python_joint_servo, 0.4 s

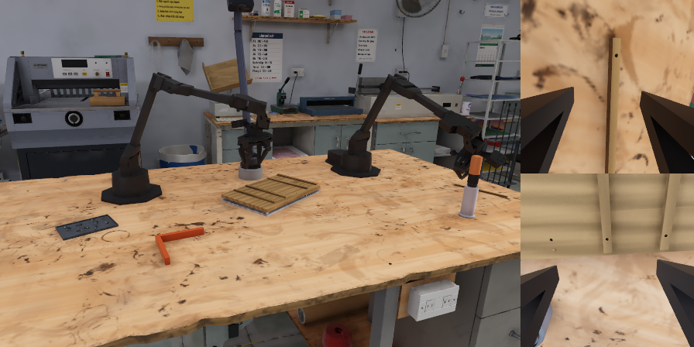R joints 68 23 79 7 87 37, 200 -59 877, -18 -10 -98, 49 -87 0, 62. L joints -20 26 90 -30 78 12, 416 704 827, -35 40 -85, -28 82 50, 42. Camera 1417 -471 1230, -90 33 -29, 34 94 1
right.servo_j([1.183, 0.404, 1.383, 0.127, 1.515, 0.651])
right.gripper.move(0.062)
left.servo_j([-0.343, 0.450, 1.576, -0.528, 1.370, 0.215])
left.gripper.move(0.042)

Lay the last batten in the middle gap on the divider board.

left.servo_j([-0.583, 0.508, 1.453, -0.148, 1.233, -0.165])
left.gripper.move(0.024)
